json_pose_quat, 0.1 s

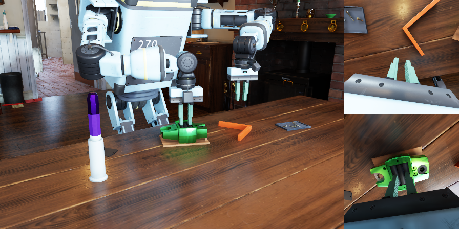R 486 -125 72, 1 0 -100, 42 91 1, 20. L 462 172 115, 0 -1 -100, -43 -90 1, 19. Base. Camera 1346 -773 405, -79 54 -28, 57 82 0
{"right": {"position": [0.486, -0.125, 0.072], "rotation": [0.003, 0.217, 0.976, 0.002], "gripper": 0.020}, "left": {"position": [0.462, 0.172, 0.115], "rotation": [0.003, 0.975, -0.221, 0.000], "gripper": 0.019}, "base": [0.000, 0.000, 0.000]}

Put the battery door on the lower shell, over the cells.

{"right": {"position": [0.485, -0.125, 0.072], "gripper": 0.028}}
